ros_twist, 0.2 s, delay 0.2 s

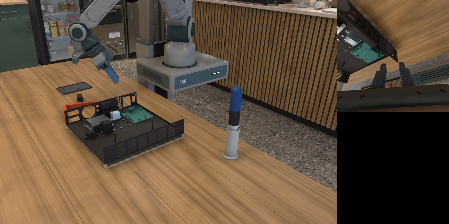R 102 -357 900, 25 45 -86, -88 48 0, 27. Base. Camera 1146 -868 1304, -72 54 -43, 59 80 0

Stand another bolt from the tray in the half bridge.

twist: {linear: {x: -0.217, y: -0.055, z: -0.057}, angular: {x: 0.15, y: -0.18, z: -0.92}}
gripper: {position: 0.024}
cmd_vel: {linear: {x: 0.000, y: 0.000}, angular: {z: 0.00}}
